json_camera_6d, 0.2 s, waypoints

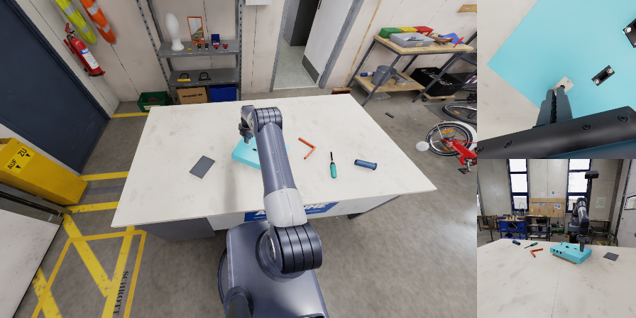R 50 -115 1021, -1 59 80, 61 64 -47, 5. Base. Head -6 54. Camera 842, 0 -59 -81
{"arm": {"position": [0.050, -0.115, 1.021], "rotation": [0.794, -0.487, 0.365, 0.609, 0.641, -0.468], "gripper": 0.005}, "base": [0.000, 0.000, 0.000], "head": [-0.103, 0.941]}

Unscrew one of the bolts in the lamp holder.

{"arm": {"position": [0.050, -0.115, 1.021], "rotation": [0.794, -0.488, 0.363, 0.608, 0.640, -0.470], "gripper": 0.012}, "base": [0.000, 0.000, 0.000], "head": [-0.110, 0.938]}
